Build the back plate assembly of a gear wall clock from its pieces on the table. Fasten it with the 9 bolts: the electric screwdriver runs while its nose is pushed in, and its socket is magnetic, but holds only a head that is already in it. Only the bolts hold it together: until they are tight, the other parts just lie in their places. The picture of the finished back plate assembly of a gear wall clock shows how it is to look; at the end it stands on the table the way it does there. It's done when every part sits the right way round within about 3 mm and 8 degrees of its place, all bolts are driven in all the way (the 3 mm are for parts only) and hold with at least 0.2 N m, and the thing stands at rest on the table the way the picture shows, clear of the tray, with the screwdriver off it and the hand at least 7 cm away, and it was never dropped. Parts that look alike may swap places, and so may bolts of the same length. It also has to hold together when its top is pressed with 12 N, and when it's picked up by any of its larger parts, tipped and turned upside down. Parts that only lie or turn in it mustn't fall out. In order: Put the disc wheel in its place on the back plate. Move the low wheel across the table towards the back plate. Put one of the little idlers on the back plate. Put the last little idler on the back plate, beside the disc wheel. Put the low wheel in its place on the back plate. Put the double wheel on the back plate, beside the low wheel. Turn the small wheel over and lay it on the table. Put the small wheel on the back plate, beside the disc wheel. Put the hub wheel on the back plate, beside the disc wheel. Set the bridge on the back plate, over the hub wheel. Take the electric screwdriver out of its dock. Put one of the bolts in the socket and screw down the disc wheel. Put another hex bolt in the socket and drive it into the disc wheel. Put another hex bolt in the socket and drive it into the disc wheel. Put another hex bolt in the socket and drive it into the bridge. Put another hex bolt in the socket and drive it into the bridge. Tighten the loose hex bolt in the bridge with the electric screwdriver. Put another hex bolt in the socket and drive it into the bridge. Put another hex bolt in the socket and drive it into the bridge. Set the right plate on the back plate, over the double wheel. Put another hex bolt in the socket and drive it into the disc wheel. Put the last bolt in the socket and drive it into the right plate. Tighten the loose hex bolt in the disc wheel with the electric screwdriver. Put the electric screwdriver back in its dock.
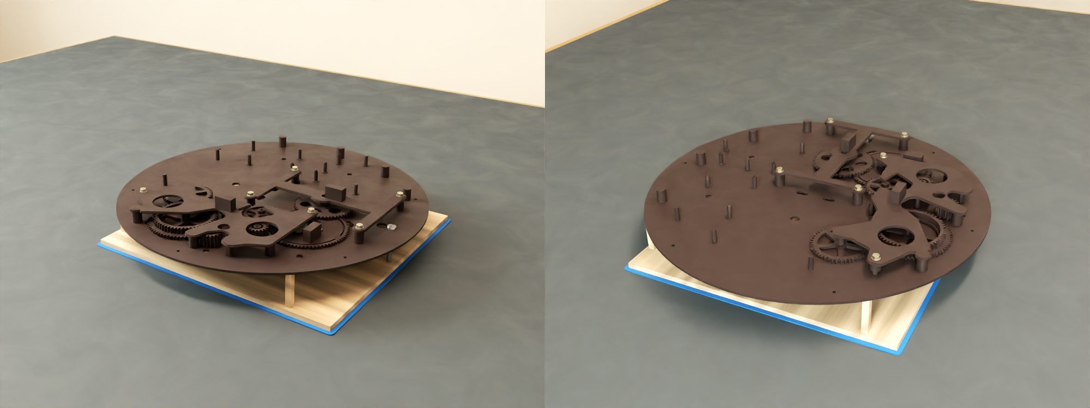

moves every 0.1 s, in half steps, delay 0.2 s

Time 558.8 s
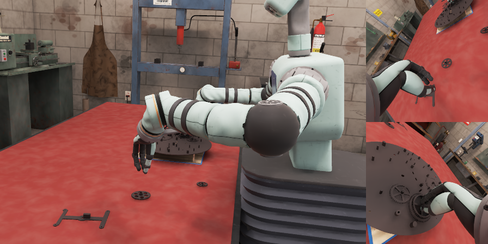C514 R512604634499600491406496466000t512535604i520546605m505543605e606558644 L482580465499600500557500418010t512472604i520450605m505450605e543529391

R502498498500524500500
R502498498500526500500
R504496497500516500500
R502496498500512500500
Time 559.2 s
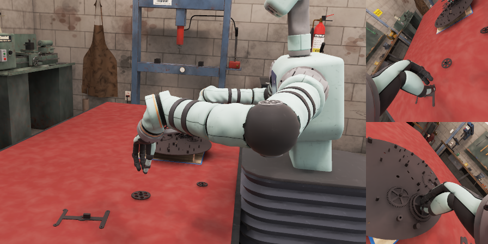C514 R512604634498600491402496481000t512535604i520546605m505543605e609557644 L482580465499600500557500418010t512472604i520450605m505450605e543529391

R502496498500518500500
R502496498500520500500
hold
hold
